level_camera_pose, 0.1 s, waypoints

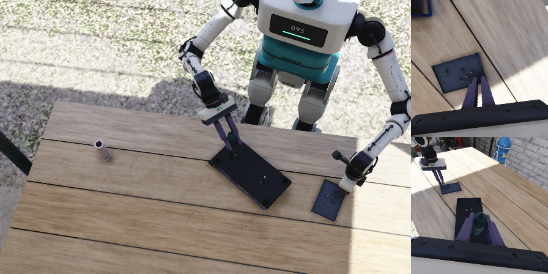R 48 1432 698, 40 69 -60, -84 0 -55, 31. L 472 1629 591, 1 100 0, 58 0 82, 10. Base. Camera 1661, -3 89 45, 100 4 0
R512858425540569440416500445031 L618907398501600500558500582010 B500500500

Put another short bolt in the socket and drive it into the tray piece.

R512858425540570440417501445021
